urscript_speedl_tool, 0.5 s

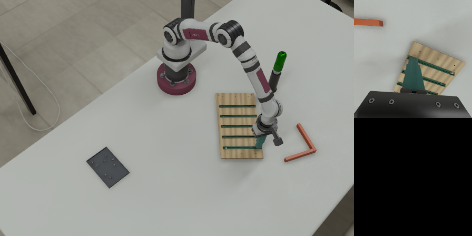R 317 1308 740, 0 100 -1, -95 0 -30, 0. Camera 1345, 0 83 55, 100 0 0

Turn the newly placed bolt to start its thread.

speedl(in_tool([0.002, 0.000, 0.008, 0.00, 0.00, 0.00]), a=5)
rq_move(255)
